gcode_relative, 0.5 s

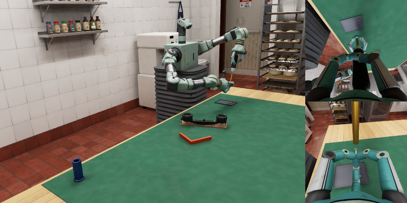R 488 -57 137, 16 93 -34, 82 -32 -47, 0, tips 0 -8 133, 7 4 133, -6 3 132. L 494 11 295, -5 -36 -93, 97 22 -13, 29, tips 0 -9 137, -5 -17 143, -41 3 143. Base. Camera 1312 -1971 671, -61 73 -30, 78 63 -5

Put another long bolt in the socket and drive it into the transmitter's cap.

T2 G91 G1 X0.5 Y-2.2 Z-11.4 A0.0 B0.0 C0.0 S14.2
